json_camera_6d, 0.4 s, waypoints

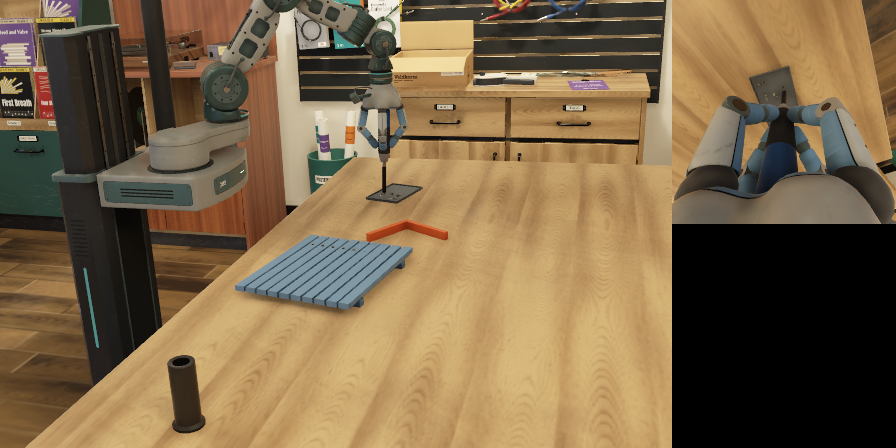R 125 -216 2141, 5 94 32, 6 -33 94, 24, tips 0 -22 155, 19 0 155, 0 21 155, -21 0 155. Base. Camera 1400, -5 -94 -32
{"arm": {"position": [0.125, -0.216, 2.141], "rotation": [-0.997, 0.027, 0.070, 0.057, -0.327, 0.943], "gripper": 0.024, "thumb": [0.000, -0.022, 0.155], "index": [0.019, 0.000, 0.155], "middle": [0.000, 0.021, 0.155], "ring": [-0.021, 0.000, 0.155]}, "base": [0.000, 0.000, 0.000]}

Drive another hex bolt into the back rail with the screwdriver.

{"arm": {"position": [0.136, -0.220, 2.151], "rotation": [-0.818, -0.145, 0.557, 0.574, -0.290, 0.766], "gripper": 0.010, "thumb": [-0.001, -0.001, 0.144], "index": [-0.006, -0.001, 0.140], "middle": [-0.007, -0.011, 0.134], "ring": [0.012, -0.001, 0.133]}, "base": [0.000, 0.000, 0.000]}
